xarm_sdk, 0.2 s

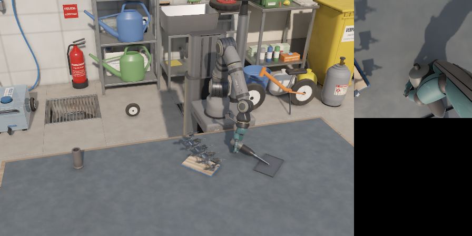R 435 -54 801, 73 -45 -51, -44 25 -86, 0, tips 13 33 103, 17 44 103, 4 41 104. Base. Camera 1726 -732 1843, -82 24 -52, 28 96 1
arm.set_servo_cartesian([434.7, -54.3, 801.5, -120.6, -1.0, -121.3])
arm.set_gripper_position(0)
arm.move_thumb(12.7, 32.5, 102.8)
arm.move_index(17.2, 43.9, 103.4)
arm.move_middle(4.1, 40.8, 103.9)
base.move(0.0, 0.0, 0.0)

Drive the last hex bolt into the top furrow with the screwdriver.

arm.set_servo_cartesian([440.7, -49.4, 802.2, -120.8, -0.9, -121.2])
arm.move_thumb(13.3, 36.4, 101.9)
arm.move_index(17.4, 40.1, 102.0)
arm.move_middle(4.1, 40.6, 103.9)
base.move(0.2, -0.1, 0.0)
